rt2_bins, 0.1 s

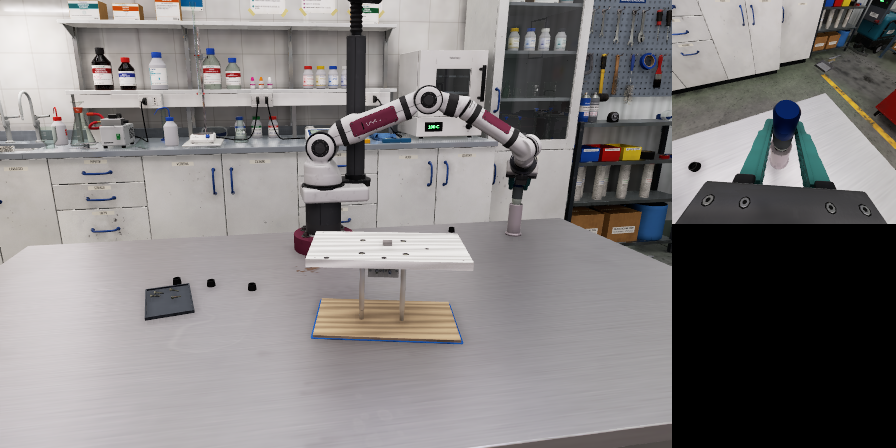R -23 602 153, -72 38 -57, 47 88 0, 30. Camera 1274 -168 449, -95 15 -28, 16 99 -1

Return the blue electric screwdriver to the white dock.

0 128 128 127 128 128 128 255
